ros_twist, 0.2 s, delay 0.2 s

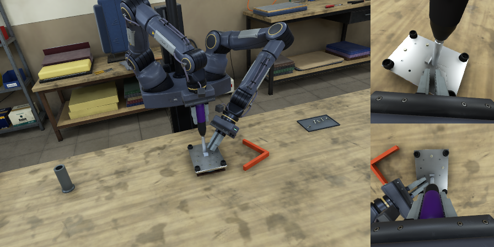R 531 -44 184, 1 1 -100, 0 -100 -1, 32. L 525 -10 44, 25 -68 -69, -94 -35 0, 9. Base. Camera 1398 -246 688, -85 14 -50, 23 97 -12

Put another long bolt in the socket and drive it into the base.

right_twist: {linear: {x: 0.000, y: 0.000, z: -0.007}, angular: {x: 0.00, y: 0.00, z: 0.00}}
right_gripper: {position: 0.000}
left_twist: {linear: {x: 0.000, y: 0.000, z: 0.000}, angular: {x: 0.00, y: 0.00, z: 0.00}}
left_gripper: {position: 0.010}
cmd_vel: {linear: {x: 0.000, y: 0.000}, angular: {z: 0.00}}
